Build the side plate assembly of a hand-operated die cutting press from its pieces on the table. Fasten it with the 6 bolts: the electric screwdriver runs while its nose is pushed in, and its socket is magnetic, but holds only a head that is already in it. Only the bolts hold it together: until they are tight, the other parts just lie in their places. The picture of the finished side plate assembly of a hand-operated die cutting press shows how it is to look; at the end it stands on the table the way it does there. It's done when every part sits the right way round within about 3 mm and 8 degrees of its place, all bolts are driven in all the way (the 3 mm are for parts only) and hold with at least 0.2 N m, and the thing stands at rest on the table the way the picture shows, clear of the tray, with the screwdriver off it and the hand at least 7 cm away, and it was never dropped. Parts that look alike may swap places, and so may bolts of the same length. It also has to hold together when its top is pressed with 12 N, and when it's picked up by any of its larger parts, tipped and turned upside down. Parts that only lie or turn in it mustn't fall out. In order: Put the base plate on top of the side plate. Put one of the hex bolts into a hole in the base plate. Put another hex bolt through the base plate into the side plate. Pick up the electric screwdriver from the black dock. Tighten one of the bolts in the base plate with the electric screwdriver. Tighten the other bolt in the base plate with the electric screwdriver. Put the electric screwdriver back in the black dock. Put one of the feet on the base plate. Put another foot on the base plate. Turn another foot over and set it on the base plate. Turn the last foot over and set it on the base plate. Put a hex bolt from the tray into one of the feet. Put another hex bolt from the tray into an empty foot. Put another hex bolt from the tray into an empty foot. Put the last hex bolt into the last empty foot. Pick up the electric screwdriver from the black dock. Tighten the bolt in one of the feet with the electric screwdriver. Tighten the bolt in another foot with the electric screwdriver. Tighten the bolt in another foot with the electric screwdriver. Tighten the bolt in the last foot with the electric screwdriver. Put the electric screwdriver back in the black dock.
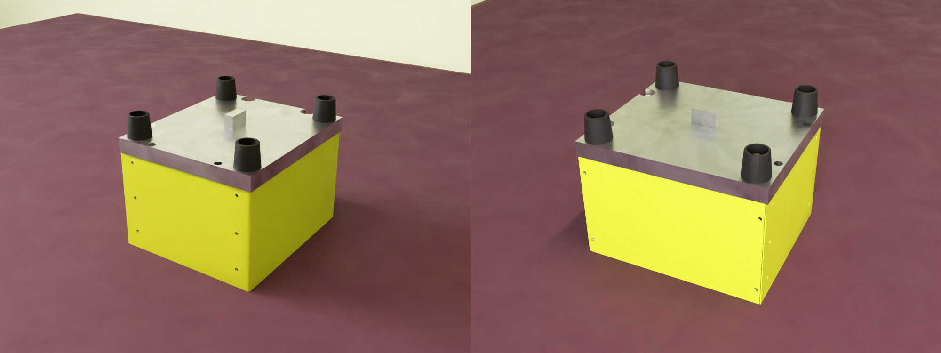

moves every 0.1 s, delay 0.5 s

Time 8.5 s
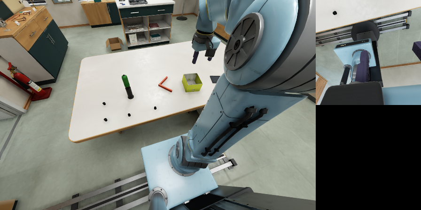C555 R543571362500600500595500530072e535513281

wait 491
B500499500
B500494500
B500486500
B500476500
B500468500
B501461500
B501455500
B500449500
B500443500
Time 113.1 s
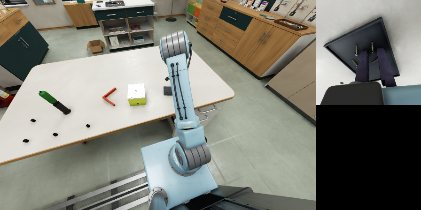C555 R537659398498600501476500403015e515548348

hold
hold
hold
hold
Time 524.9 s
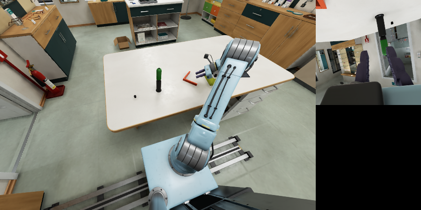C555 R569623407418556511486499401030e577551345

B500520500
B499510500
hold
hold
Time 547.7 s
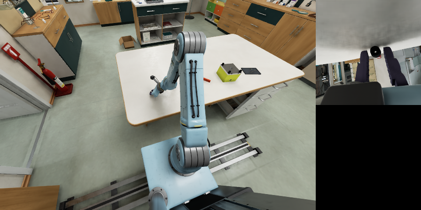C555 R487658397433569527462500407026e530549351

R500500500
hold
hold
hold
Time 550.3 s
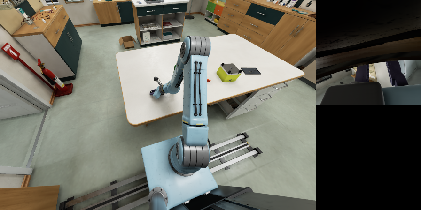C555 R487659397423556531463500407026e536553355

hold
hold
hold
hold
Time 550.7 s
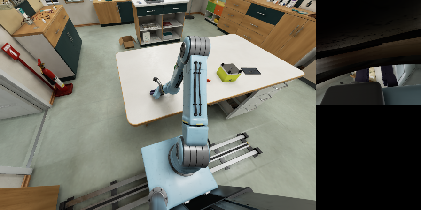C555 R487659397423556530463500407017e536553355

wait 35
R500497500
R499489500
R499477499499500497500
R499466498497499493500
R499459498495498489500e482462462
R500457499494498485500e470463458
R501457499494498484500e465469458
R501457500494498484500
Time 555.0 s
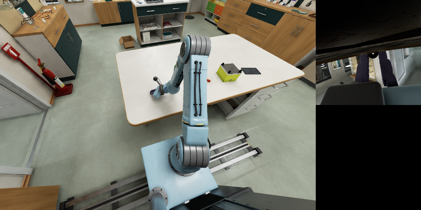C555 R487657397423556530463500407016e536552354

R502457500494498484500
R503457501494498484500
R504457502494498484500
R505457503494498483500
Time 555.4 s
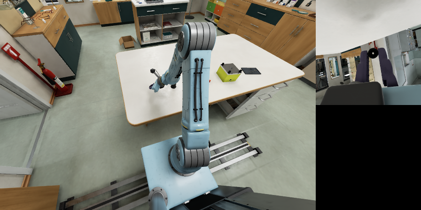C555 R487640396432569525465500406016e528537339

R506454503494497482500
R509455505495497482500
R514459506495498483500
R516472506496499488500
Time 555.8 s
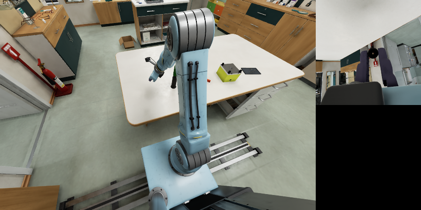C554 R488621396450585516469499405016e519527324

R516489507497499493500
R511499505
R505501502500500499500
hold
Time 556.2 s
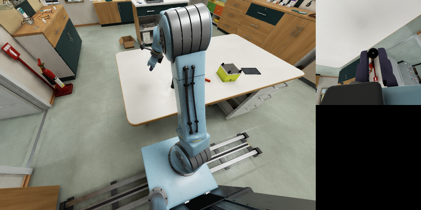C555 R491601397473596507472499404016e514525317

hold
hold
hold
hold
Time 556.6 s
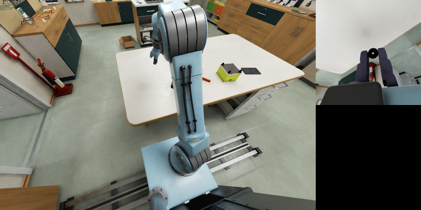C555 R497594400484599503473498404016e513526319

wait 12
B500499500
B500495500
B501488500
B501480500
B500472500
B500466500
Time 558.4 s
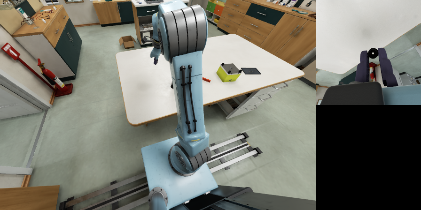C555 R497594400485599503473499404016e513526319

B501460500
B501454500
B501450500
B501445500
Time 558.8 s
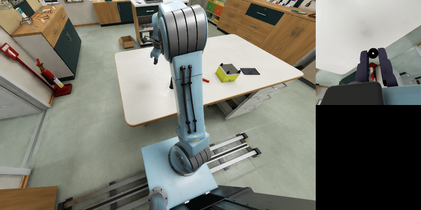C555 R497594400485599503473499404016e514526319

B501440500
B501437500
B501434500
B502433500
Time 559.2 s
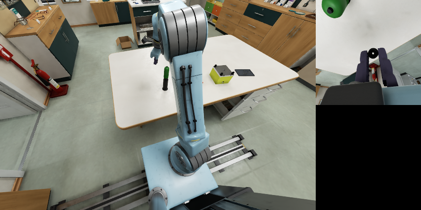C555 R497594400485599503473499404016e514526319

B501432500
B501432500
B502431500
B501432500
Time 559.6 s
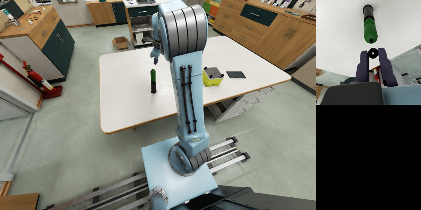C555 R497594400485599503473499404016e514526319

B501435500
B501438500
B501442500
B501446500
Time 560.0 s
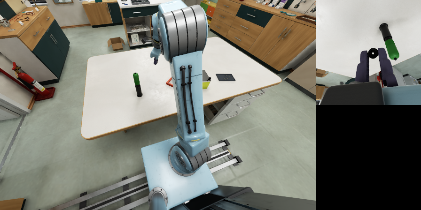C554 R497593400485599503473499404016e513526319

B501450500
B501456500
B500462500
B500469500
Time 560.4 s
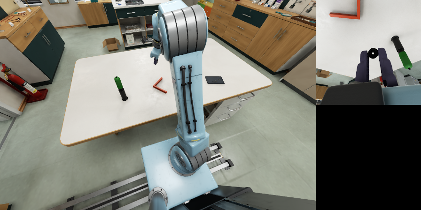C555 R497594399485599503473499404016e513526319

B501475500
B501481500
B500489500
hold
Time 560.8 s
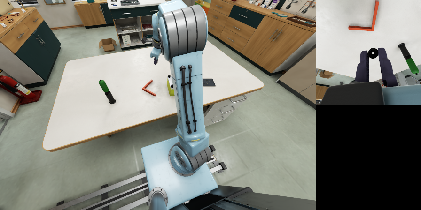C555 R497594400485599503473499404016e513526319

hold
hold
hold
hold
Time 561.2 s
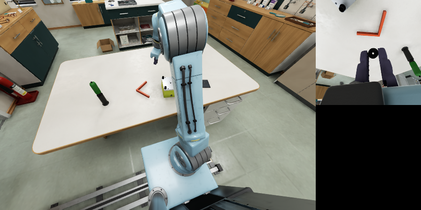C555 R497594400485599503473499404016e513526319

hold
hold
hold
hold
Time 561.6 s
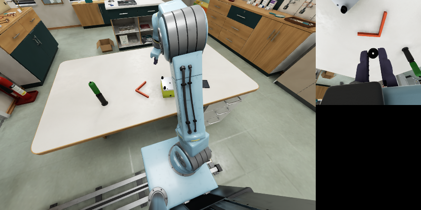C555 R497594400485599503473499404016e513526319

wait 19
R503499502
R511495506499500498500
R521495512498499494500
R531504517497498488500
R536515519496498484500
R537520519495497482500
R537523518495497480500
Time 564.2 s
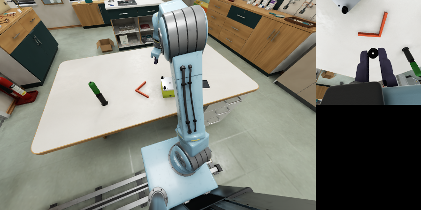C555 R498593400485599503473499404016e514526319

R533526516496497480500
R529529514496497481500
R524534512496498481500
R519538511496498481500
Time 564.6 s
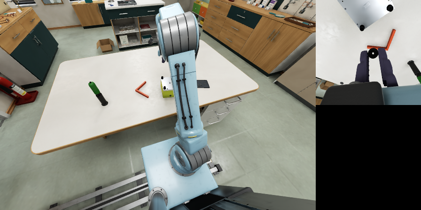C555 R512596408504600497476498403016e513531327

R514541509496497481500
R510539507497497483500
R506536504498498487500
R502531502499498492500
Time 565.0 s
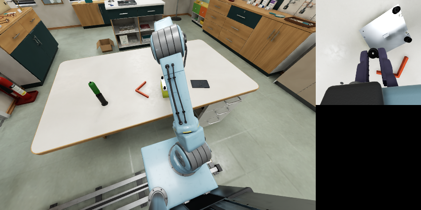C555 R526608414533594491480498402016e508541338

R501523500500499496500
R500515499
hold
hold
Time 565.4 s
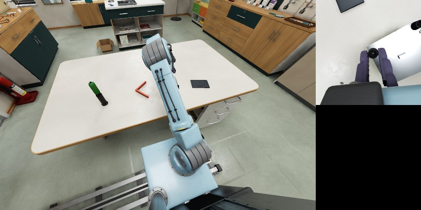C555 R532626418557581488482497402016e499554347

R500500500
hold
hold
hold
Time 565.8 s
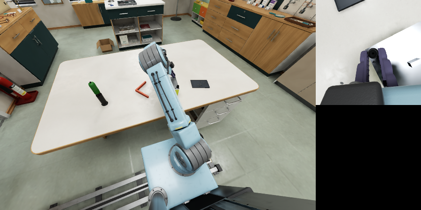C555 R532635418561578488483498401016e495560350

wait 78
R501501501
R501502501500500499500
R501503500
hold
R500501500
R500501500
hold
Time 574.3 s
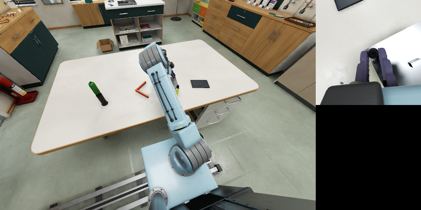C555 R533635418561578488483498401016e495561351

hold
hold
hold
hold
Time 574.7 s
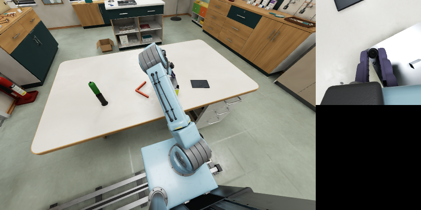C555 R533636418562578488483498401016e495561351

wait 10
R501500501
R501499501
hold
hold
hold
R500501500
hold
hold
hold
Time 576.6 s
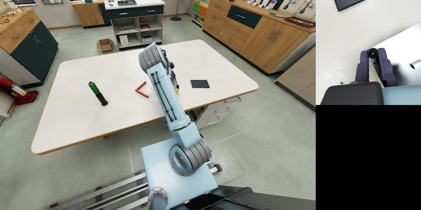C555 R533636418562578488483498401016e495561351

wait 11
R500500500500500500515
R500500500500500500507
hold
hold
hold
hold
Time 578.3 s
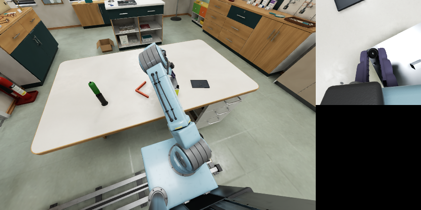C555 R533636418562578488483498401016e495562351

hold
hold
hold
hold
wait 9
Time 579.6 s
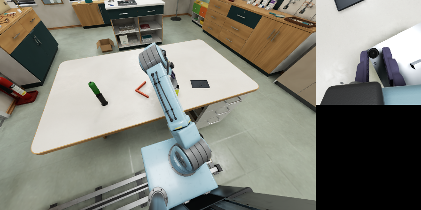C555 R533636418562578488483498401024e495562351

hold
hold
hold
hold
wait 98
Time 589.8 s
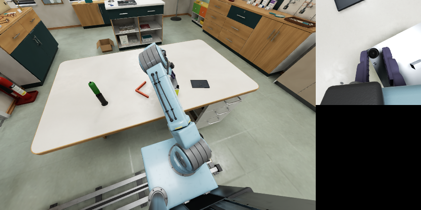C555 R533636418562578488483498401024e495562351

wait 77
R501495501
R502488502
R511483503500501502500
R522481504500503504493
R536487504501505508500
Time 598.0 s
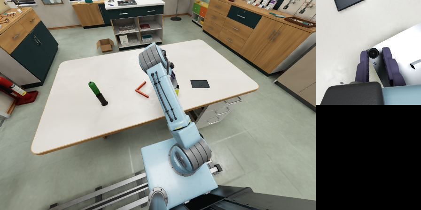C555 R533636418562578488483498401024e495562351

R544496504503506511500
R548504505504507513500
R546507506504507514500
R547509506504507513500
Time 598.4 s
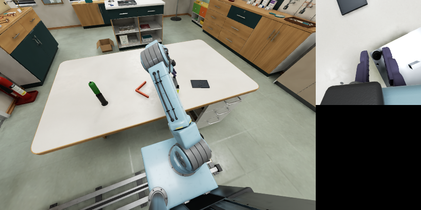C555 R537630420560579488482498402023e497560351

R549511505505507513500
R548513505506507513500
R548513505506507513500
R545516505506507513500
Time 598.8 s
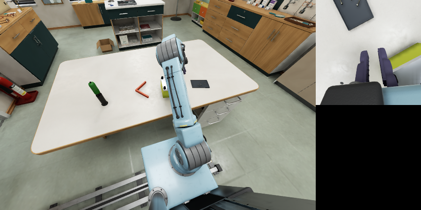C555 R556629422545588486473498404017e512556354

R544520505506508513500
R539524504506507512500
R534528502506506511500
R525529501506505508500
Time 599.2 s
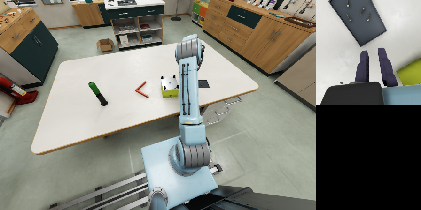C555 R577634424525596489463499407017e532557358

R515529500504503505500
R507525500502501503500
R503519500
R501511500
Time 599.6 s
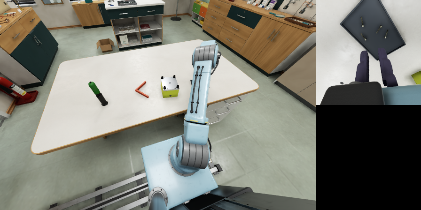C555 R595644426506600496453499412017e552564361

hold
hold
hold
hold
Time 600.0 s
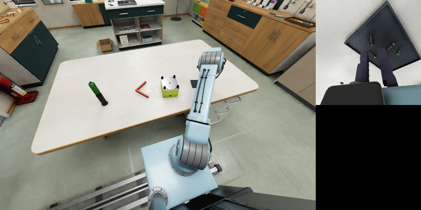C555 R601655426498600501450500414017e562571362

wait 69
R500501500
R500503500500499500500
R500504499500498500500
R500504499
R500504500
R500504500
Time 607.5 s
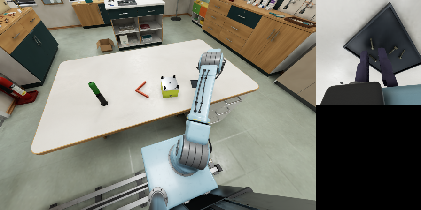C555 R601657426498600501450500414017e562572363

R500503500
hold
R500501500
R499500498
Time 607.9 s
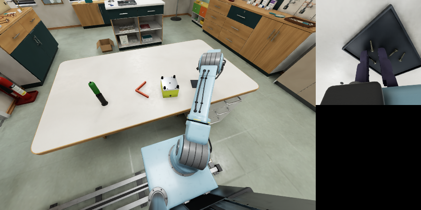C555 R601658426498600501451500413017e563573363

R498500497500500500483
hold
hold
hold
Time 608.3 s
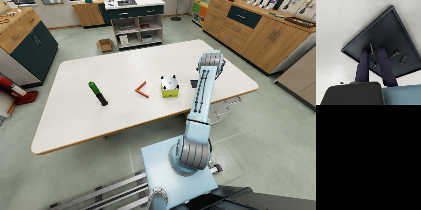C555 R601660426498600501451500413017e563574363

hold
hold
hold
hold
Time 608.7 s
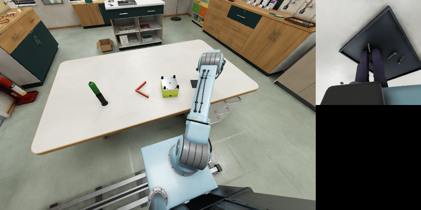C555 R601660425498600501451500413006e562573363

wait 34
R500499500
R499492500
R498484500501500501500e503490494
R493474499503499505500
R487467499505498510500
R482467498508497514500
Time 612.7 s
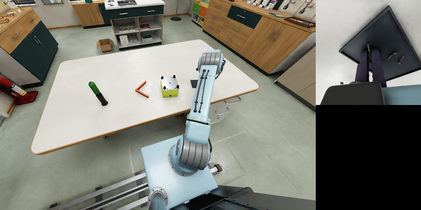C555 R601660425498600501451500413006e562573363

R479474497509497515500
R477478496509497516500
R474481497509497517500
R473482497509497517500
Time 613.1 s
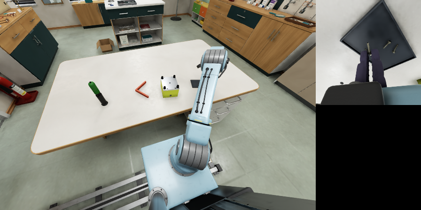C555 R599651425493600504452501412006e563568360

R472483498508497517500
R470483497508497517500
R470485497509497517500
R470486497509497517500
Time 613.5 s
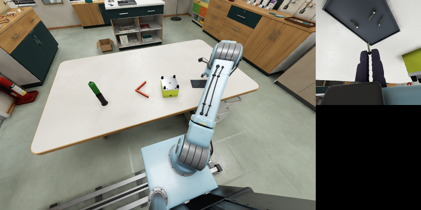C555 R589639424470594517456502410006e567557352

R469488497508496518500
R469488497508496517500
R469488496507497517500
R469489496507496517500
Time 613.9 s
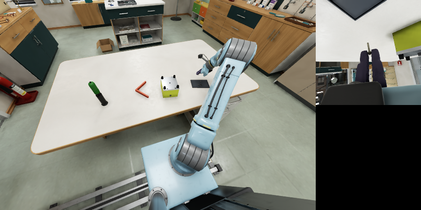C555 R576632422447581526459503409006e572552345

R469489496508496518500
R468489496507496518500
R468490496507496517500
R467493497507496517500e513512503
